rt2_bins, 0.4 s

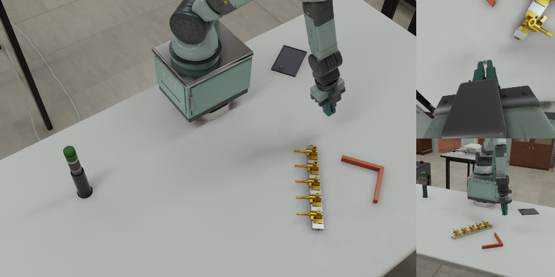R 346 248 115, 13 21 -97, -9 -97 -22, 8. Camera 962 -648 1276, -50 35 -79, 57 82 0

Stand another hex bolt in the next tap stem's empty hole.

0 173 63 124 101 89 118 254
